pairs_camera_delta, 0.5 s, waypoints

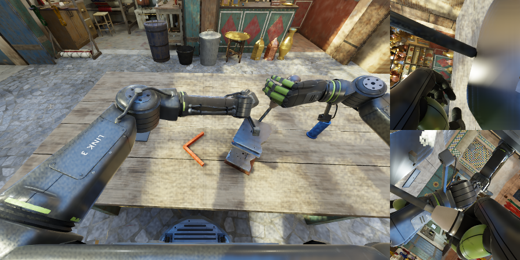R 239 -138 456, -62 -53 58, -77 55 -32, 0, tips 15 42 123, 21 49 125, 4 45 122, -12 47 122, -28 49 109. L 214 -103 641, -13 5 99, -86 49 -14, 5, tips 18 -33 107, 18 -61 108, 7 -44 74, -10 -40 66, -21 -39 59. Base. Head 0 50. Camera 569, 0 -64 -77

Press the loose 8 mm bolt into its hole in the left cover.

R: position x=-3 y=+2 z=-3 rotation rx=+0.6 ry=-2.4 rz=-4.6 thumb thumb_x=+9 thumb_y=+24 thumb_z=-11 index index_x=-3 index_y=-27 index_z=-16 middle middle_x=+1 middle_y=-1 middle_z=+0 ring ring_x=+0 ring_y=+1 ring_z=+0 little little_x=+0 little_y=+0 little_z=+0 | L: position x=+0 y=+0 z=+0 rotation rx=-0.5 ry=+0.0 rz=+0.0 grip=-1 thumb thumb_x=+0 thumb_y=-1 thumb_z=+0 index index_x=+0 index_y=+0 index_z=+0 middle middle_x=+0 middle_y=+0 middle_z=+0 ring ring_x=+0 ring_y=+0 ring_z=-1 little little_x=+0 little_y=+0 little_z=+0 | base forward=+0 left=+0 turn_left=+0.0
